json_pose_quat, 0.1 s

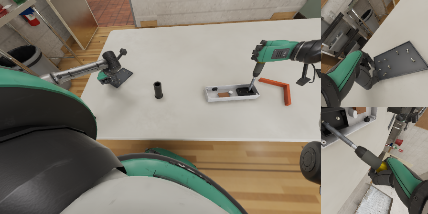R 725 -155 158, 87 28 -41, -38 90 -20, 0, tips 35 63 103, 19 36 71, 6 35 70, -9 31 65, -22 29 63. L 386 503 21, 0 3 -100, 3 -100 -3, 2, tips 17 -35 106, 18 -59 108, 7 -43 74, -10 -40 66, -22 -39 60. Base. Head 26 54. Camera 126 31 499, 41 25 -88, 43 -90 -6
{"right": {"position": [0.725, -0.155, 0.158], "rotation": [0.543, -0.219, 0.810, 0.025], "gripper": 0.000, "thumb": [0.035, 0.063, 0.103], "index": [0.019, 0.036, 0.071], "middle": [0.006, 0.035, 0.070], "ring": [-0.009, 0.031, 0.065], "little": [-0.022, 0.029, 0.063]}, "left": {"position": [0.386, 0.503, 0.021], "rotation": [0.017, -1.000, -0.017, -0.001], "gripper": 0.002, "thumb": [0.017, -0.035, 0.106], "index": [0.018, -0.059, 0.108], "middle": [0.007, -0.043, 0.074], "ring": [-0.010, -0.040, 0.066], "little": [-0.022, -0.039, 0.060]}, "base": [0.000, 0.000, 0.000], "head": [0.446, 0.941]}

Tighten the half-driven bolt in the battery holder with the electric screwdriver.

{"right": {"position": [0.721, -0.154, 0.188], "rotation": [0.549, -0.222, 0.805, 0.035], "thumb": [0.034, 0.066, 0.101], "index": [0.020, 0.044, 0.056], "middle": [0.005, 0.043, 0.057], "ring": [-0.010, 0.041, 0.055], "little": [-0.022, 0.039, 0.047]}, "left": {"position": [0.385, 0.504, 0.021], "thumb": [0.018, -0.034, 0.107], "index": [0.018, -0.060, 0.108], "middle": [0.006, -0.043, 0.074], "little": [-0.021, -0.039, 0.060]}}
